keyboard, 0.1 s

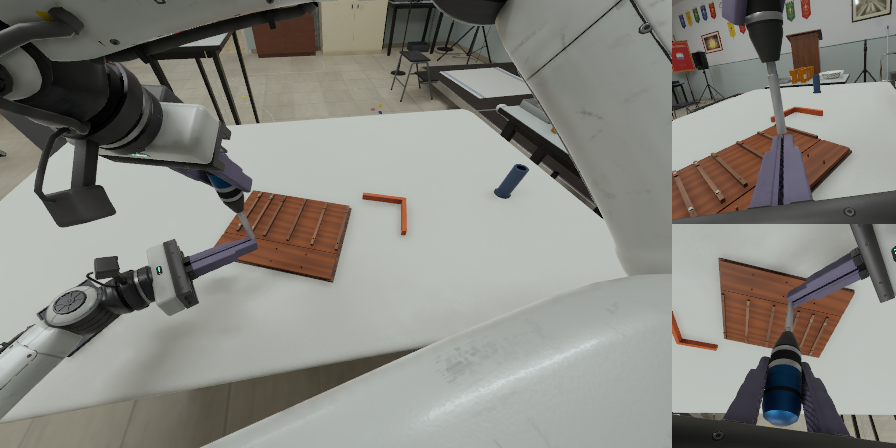R -170 236 286, 8 85 53, -99 0 14, 37. L -180 387 268, 81 13 57, 58 -1 -82, 2. Base. Head -20 50. Camera 490, 0 77 64, 100 0 0

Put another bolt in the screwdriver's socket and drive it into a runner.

R> x10 L> x2
